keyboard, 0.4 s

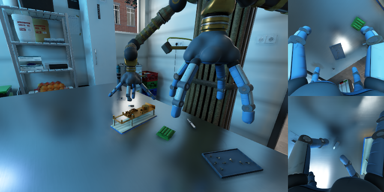R -77 294 817, 0 100 0, -16 0 -99, 57, tips 0 -45 176, 146 0 157, 0 32 164, -146 0 157. L 167 132 353, 0 100 0, -59 0 81, 195, tips 0 110 179, 110 0 179, 0 -110 179, -110 0 179. Base. Camera 345, 0 32 95, 100 -1 0

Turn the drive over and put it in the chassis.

R> a1 f6 q7 x26 thumb 0 13 -9 middle 0 -5 -1
